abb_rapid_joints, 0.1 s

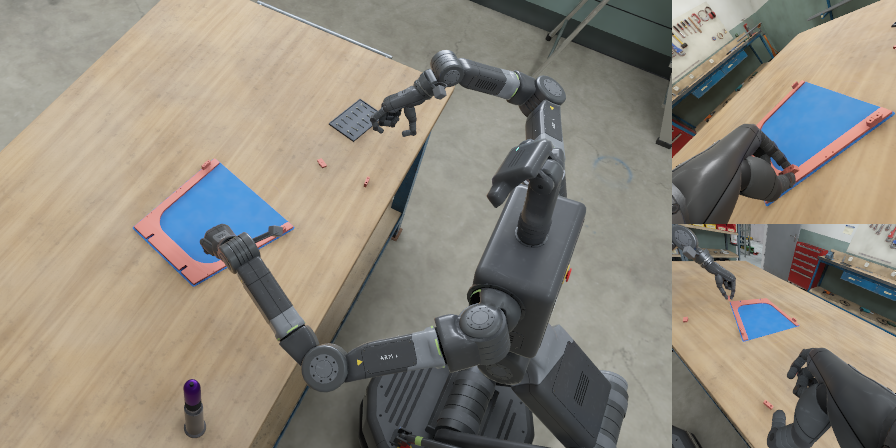R joints 75 76 -47 114 100 -69 24, 457 -271 194, -14 34 -93, 94 34 -2, 29, tips 16 16 107, 16 78 108, 6 44 74, -10 40 66, -21 39 60. L joints 75 34 -49 71 71 -66 -4, 672 194 83, 0 -13 -99, -86 51 -7, 0, tips 15 -37 124, 16 -55 125, 7 -45 63, -10 -43 56, -22 -42 51. Torso joints 184. Base. Camera 157 1080 1631, 17 -57 -80, -89 -43 12
T_ROB_R: MoveAbsJ [75.2,75.9,-47.4,113.8,99.5,-69.1,23.6], vmax, fine, tool0;
T_ROB_R: g_MoveTo 29.3;
T_ROB_R: Set_thumb [15.6,16.2,106.8];
T_ROB_R: Set_index [16.2,77.5,107.8];
T_ROB_R: Set_middle [6.5,43.6,74.2];
T_ROB_R: Set_ring [-9.8,40.2,65.8];
T_ROB_R: Set_little [-20.9,38.7,60.0];
T_ROB_L: MoveAbsJ [74.9,34.4,-49.4,71.3,70.8,-66.1,-3.9], vmax, fine, tool0;
T_ROB_L: g_MoveTo 0.0;
T_ROB_L: Set_thumb [15.4,-37.3,124.4];
T_ROB_L: Set_index [16.2,-54.8,125.4];
T_ROB_L: Set_middle [6.6,-45.0,62.6];
T_ROB_L: Set_ring [-9.9,-43.0,55.7];
T_ROB_L: Set_little [-21.8,-42.1,50.6];
Set_torso [183.6];
Set_base [0.0,0.0,0.0];

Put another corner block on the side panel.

T_ROB_R: MoveAbsJ [74.7,77.3,-47.1,113.9,99.7,-68.6,21.4], vmax, fine, tool0;
T_ROB_R: g_MoveTo 29.4;
T_ROB_R: Set_thumb [14.6,16.4,107.5];
T_ROB_R: Set_index [16.3,77.6,107.8];
T_ROB_R: Set_middle [6.5,43.6,74.3];
T_ROB_R: Set_ring [-9.9,40.3,65.7];
T_ROB_R: Set_little [-21.1,39.1,59.7];
T_ROB_L: MoveAbsJ [76.6,32.2,-51.6,64.1,65.9,-64.8,-4.8], vmax, fine, tool0;
T_ROB_L: Set_thumb [16.9,-48.8,120.3];
T_ROB_L: Set_index [18.1,-43.1,121.5];
T_ROB_L: Set_middle [6.5,-44.9,63.3];
T_ROB_L: Set_ring [-10.0,-43.3,55.6];
T_ROB_L: Set_little [-21.2,-41.6,51.3];
Set_base [0.0,-0.2,0.0];
